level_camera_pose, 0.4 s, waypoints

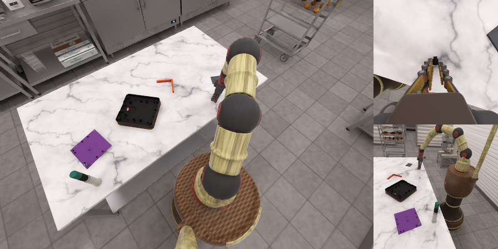R 210 949 740, -12 99 7, 49 0 87, 16. Base. Camera 985, 0 88 48, 100 0 0
R553737435488599507549500587016 B500500500

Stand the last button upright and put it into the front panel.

R534721427532594492540495592009
